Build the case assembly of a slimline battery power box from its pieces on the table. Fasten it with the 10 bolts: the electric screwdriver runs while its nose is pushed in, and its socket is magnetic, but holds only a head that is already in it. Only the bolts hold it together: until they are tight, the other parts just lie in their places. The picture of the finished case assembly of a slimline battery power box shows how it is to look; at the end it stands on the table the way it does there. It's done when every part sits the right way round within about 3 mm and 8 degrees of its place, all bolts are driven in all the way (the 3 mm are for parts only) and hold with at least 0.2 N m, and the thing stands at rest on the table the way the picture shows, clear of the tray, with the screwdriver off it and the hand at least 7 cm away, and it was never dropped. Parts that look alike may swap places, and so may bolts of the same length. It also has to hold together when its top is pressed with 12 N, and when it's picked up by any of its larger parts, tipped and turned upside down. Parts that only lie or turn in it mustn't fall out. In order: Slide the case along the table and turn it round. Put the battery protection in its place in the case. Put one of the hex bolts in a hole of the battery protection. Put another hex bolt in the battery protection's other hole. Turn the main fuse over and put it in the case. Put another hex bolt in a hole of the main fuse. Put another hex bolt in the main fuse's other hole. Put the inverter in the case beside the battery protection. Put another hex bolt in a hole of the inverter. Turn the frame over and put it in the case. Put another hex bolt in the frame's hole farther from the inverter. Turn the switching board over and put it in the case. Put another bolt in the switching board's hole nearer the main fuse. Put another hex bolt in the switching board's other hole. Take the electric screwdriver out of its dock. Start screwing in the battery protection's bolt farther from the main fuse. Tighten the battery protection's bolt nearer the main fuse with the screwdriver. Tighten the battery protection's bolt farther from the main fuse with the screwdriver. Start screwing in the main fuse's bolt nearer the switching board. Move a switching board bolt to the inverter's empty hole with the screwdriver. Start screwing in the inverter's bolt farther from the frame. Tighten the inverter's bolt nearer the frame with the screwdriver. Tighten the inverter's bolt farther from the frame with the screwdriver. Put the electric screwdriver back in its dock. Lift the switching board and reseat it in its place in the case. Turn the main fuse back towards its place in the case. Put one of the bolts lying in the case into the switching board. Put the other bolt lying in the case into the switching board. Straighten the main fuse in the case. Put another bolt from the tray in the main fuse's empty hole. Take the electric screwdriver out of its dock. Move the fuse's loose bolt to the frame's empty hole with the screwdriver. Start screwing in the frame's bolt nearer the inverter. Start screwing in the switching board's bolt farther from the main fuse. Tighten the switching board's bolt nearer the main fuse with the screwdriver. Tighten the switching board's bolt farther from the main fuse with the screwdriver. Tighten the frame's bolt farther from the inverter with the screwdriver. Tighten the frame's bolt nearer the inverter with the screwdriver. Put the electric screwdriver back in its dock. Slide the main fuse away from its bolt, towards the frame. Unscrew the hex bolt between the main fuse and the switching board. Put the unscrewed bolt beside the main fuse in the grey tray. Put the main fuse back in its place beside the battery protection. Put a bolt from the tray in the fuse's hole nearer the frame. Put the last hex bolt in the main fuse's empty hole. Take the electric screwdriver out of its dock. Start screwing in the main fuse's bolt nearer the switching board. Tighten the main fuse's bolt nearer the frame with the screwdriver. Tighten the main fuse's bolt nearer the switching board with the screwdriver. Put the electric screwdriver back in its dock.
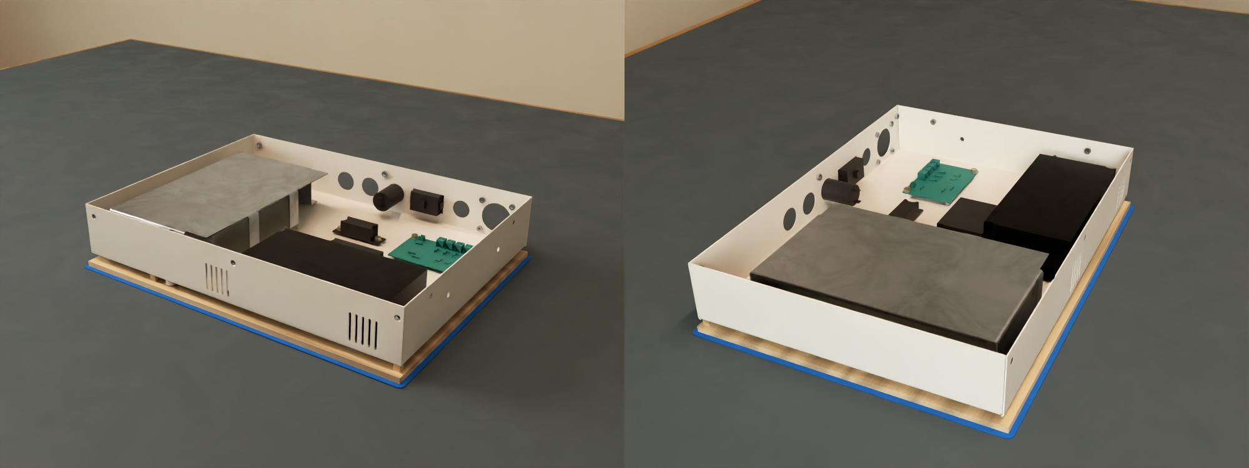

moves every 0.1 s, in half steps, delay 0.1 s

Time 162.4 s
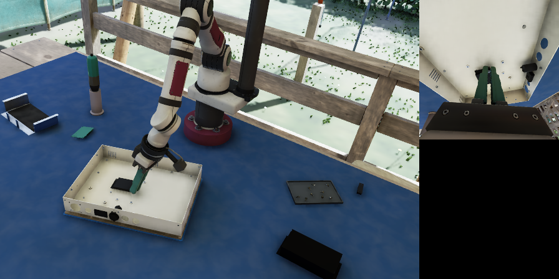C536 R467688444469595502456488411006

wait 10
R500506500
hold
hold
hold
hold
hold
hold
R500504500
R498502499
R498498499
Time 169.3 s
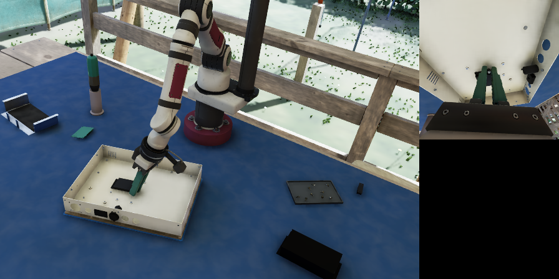C536 R467689443469595502456487411010

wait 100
R503492500
R508474499
R520462492503490500500
R537458483508474499500
R553460474511460498505
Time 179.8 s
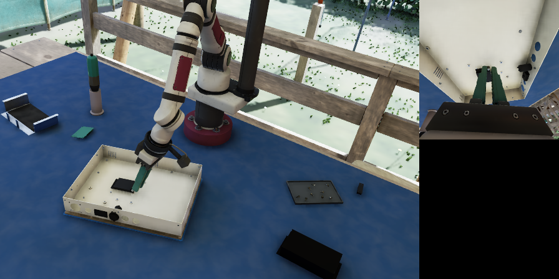C536 R470683442469595501461489408010

R566464471514448495500
R574466470515440493534
R577466469515436493500
R577468472514436495533
R576472476512438494500
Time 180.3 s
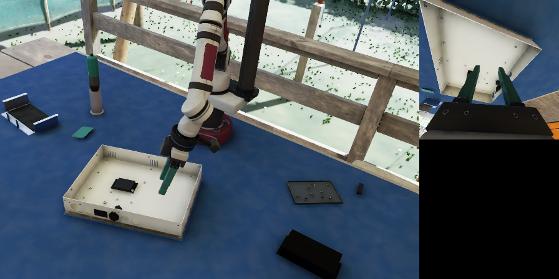C536 R489673435472596498512502401050

R577478482513438492500
R577484486515436493500
R580492489514436495500
R583500491512436494500
R584502494512436494500
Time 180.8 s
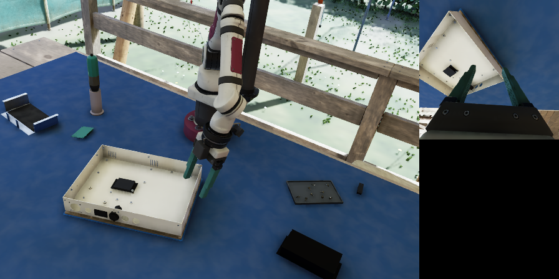C536 R510669431477597496565512425062

R586502498511436495500
R583502501511436495500
R582504503511436495500
R582504506511436495500
R583504508511436495500
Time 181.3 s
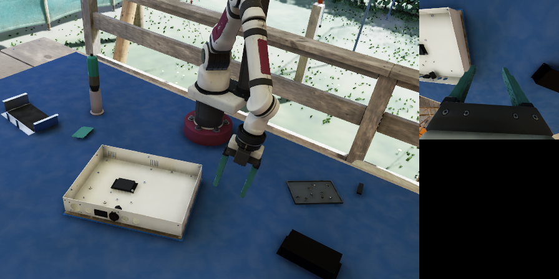C536 R532669431483598494596515475062

R582504513508436496500
R583504518508436496500
R582502523510436497500
R580500526510436497500
R580502529509436494500
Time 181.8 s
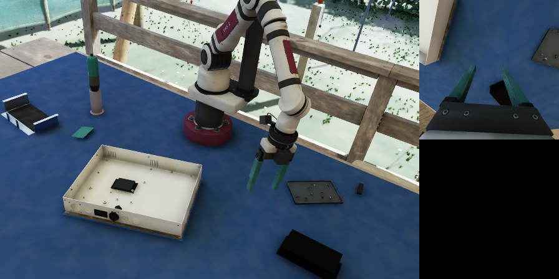C536 R554670436488599495593513534062

R578508532509436494500
R577516534508436496500
R577524536506436495500
R577530541506436495500
R577534544506436495500
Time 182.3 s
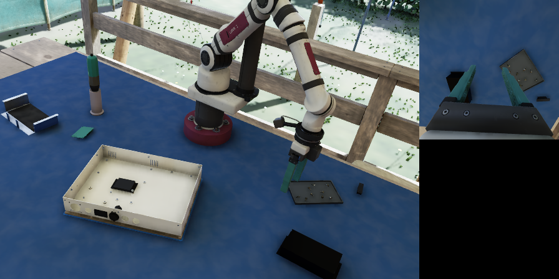C536 R575674445493600496558507581062

R578536546506436495500
R572538550506436495500
R565536550506440495500
R553532546505448496500
R537530534504462495500
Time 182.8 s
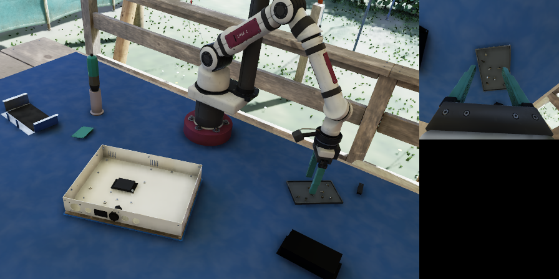C536 R593683457497600499504501600062

R519526521502478497500
R509520511501488498500
hold
hold
hold
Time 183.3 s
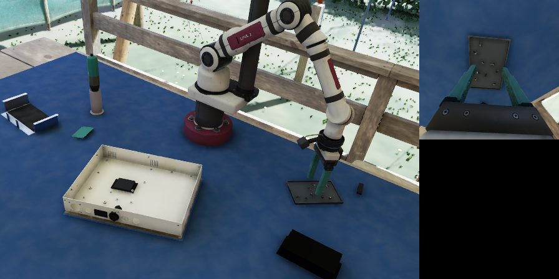C536 R597688462498600500488499599062

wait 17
R500502500
R498506499
R500508497500500497500
R498510496
R498512496
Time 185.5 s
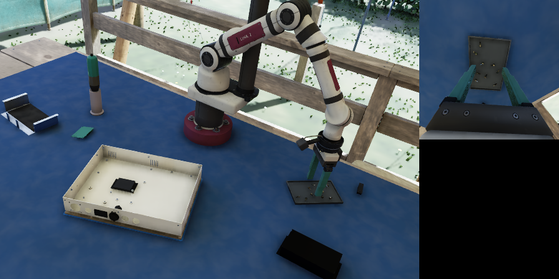C536 R597689461499600500488500599062

R498510496
R501508496
R501510498
R500510500
R500508500
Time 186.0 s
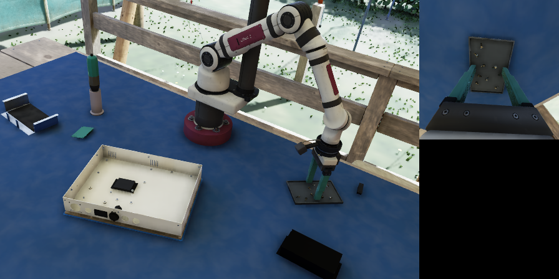C536 R597692460500600500488500599062

R500508500
R500508500
R501506498
R500500500
R500500500
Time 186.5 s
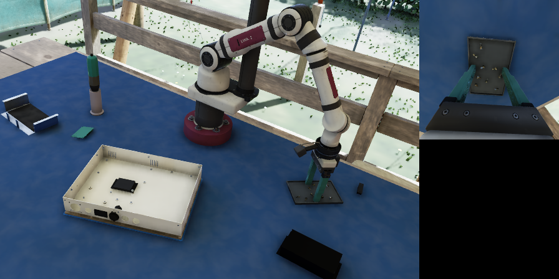C536 R597693460500600500488499599061

hold
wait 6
R500500500500500500518
R501500498
hold
hold
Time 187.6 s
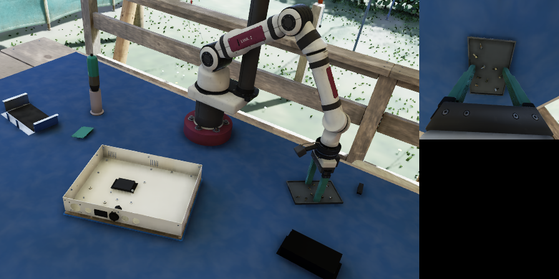C536 R597693460500600500488500599068

hold
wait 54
R497496500500504500500
R493488500500512500500
R484484501500522500500
R477488501498534499500
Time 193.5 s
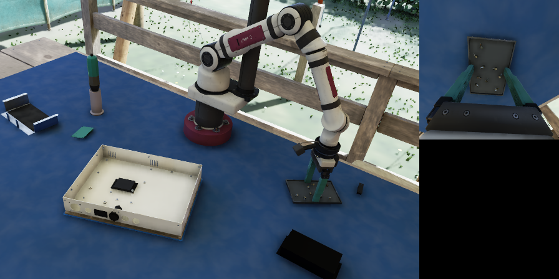C536 R596692460500600500495500600071

R472494502500540500500
R470494503500542500500
R470494503500542500500
R469494505500542500500
R470494503500542500500
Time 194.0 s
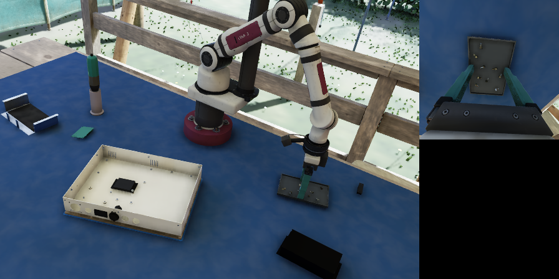C536 R588692461500600500533500595071

R470494503502542501500
R472494502500542500500
R472496502500542500500
R472496502500540500500
R470494503500540500500
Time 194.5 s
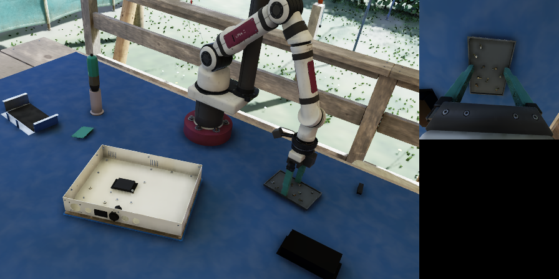C536 R580692462500600500568500574071

R470494503500540500500
R473496503502538501500
R482500501502530501500
R488504503500518500500
R493504503500508500500
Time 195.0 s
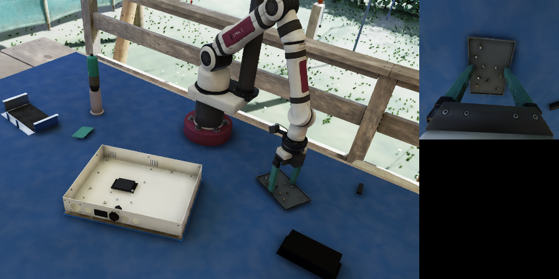C536 R574693463500600500588500547071

hold
R500498500500500500490
hold
hold
hold
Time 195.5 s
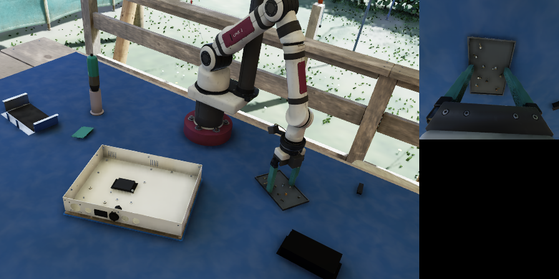C536 R573693463501600500589499545071

hold
R500498500
hold
hold
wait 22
R500496500
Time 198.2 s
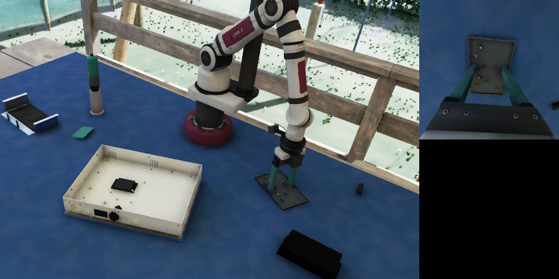C536 R573693463500600500589500545061

R500486497500504500500
R497476493500512500500
R495470486500526500500
R491470479500540500500
R487468471500554500500
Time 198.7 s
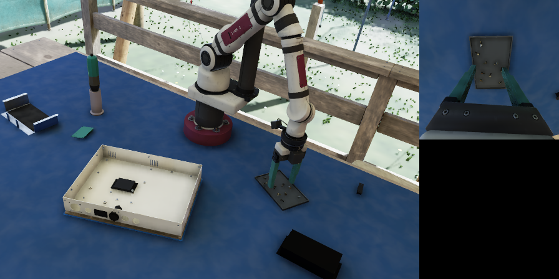C536 R572688461500600500595500532061

R484470468500562500500
R483478465499564502500
R480490466499564502503
R479504468500562500500
R480514470500560500500
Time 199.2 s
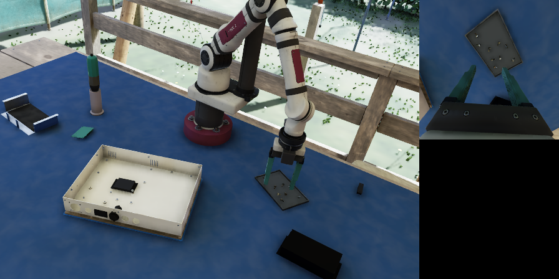C536 R568682452500600500597500475062

R482518474500554500496
R482518480499542502500
R489520487499526502500
R495522496500512500500
R498514499498504499500
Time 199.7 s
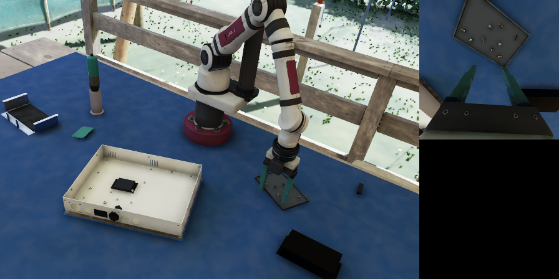C536 R564687446500600500580500440060

hold
hold
hold
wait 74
R499498502504500501500
R496496505513500502500
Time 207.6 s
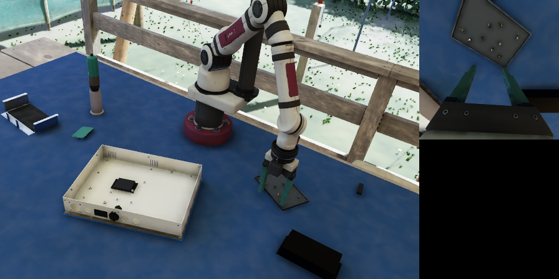C536 R563688446500600500580500440060

R499494512526502502500
R507492517540502497500
R518492523548502488488
R530490524550502479500
R539490521550502472466
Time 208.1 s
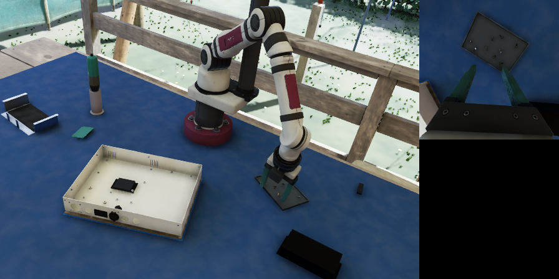C536 R566686451504595531579516441060

R548490515547502465500
R553490509542502459485
R553494499537504455500
R549498494530506455500
R539502491524508460500
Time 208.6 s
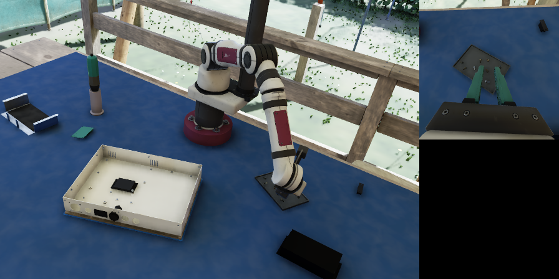C536 R578684453533569564583511445024

R527506490516508467500
R517512493510504480500
R507516497504502491500
hold
R500504500
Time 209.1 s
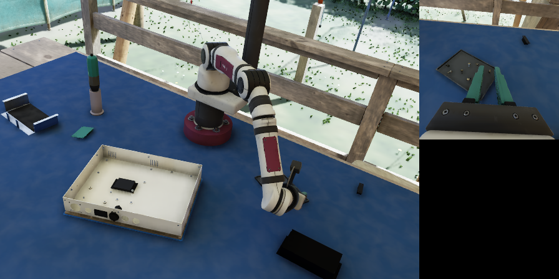C536 R584686452548553570582500443024

hold
hold
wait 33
R503502500500500500490
R504504501
R506508502498502499500
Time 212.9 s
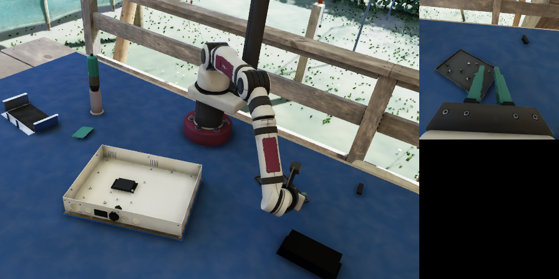C536 R584687451548553570582500443015

R505510504
R505510504
R505510504
R504510505
R504512505
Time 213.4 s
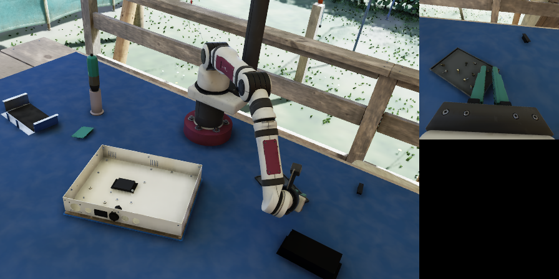C536 R586689452549553569582500442014

R504510505
R503508502
R502506501
R500504503
R500506503
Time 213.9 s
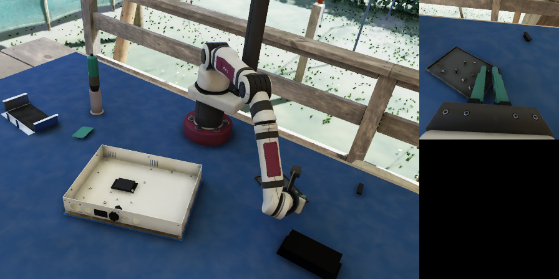C536 R586692453549553569581500442014

R500508503
R498500499
hold
hold
hold
hold
